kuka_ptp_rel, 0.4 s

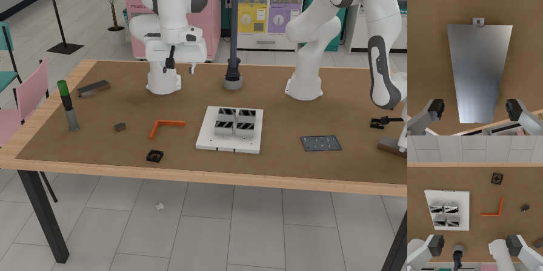R joints 16 7 5 101 -1 72 21, 623 -149 387, -1 0 -100, 0 -100 0, 80. L joints -22 31 -14 123 16 28 14, 506 702 54, 0 0 -100, -88 47 0, 80. Camera 1746 107 939, -80 -12 -59, -13 99 -3

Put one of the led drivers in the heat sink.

L: PTP_REL {A1 0.02, A2 0.12, A3 0.08, A4 0.14, A5 0.10, A6 -0.25, A7 -0.02}
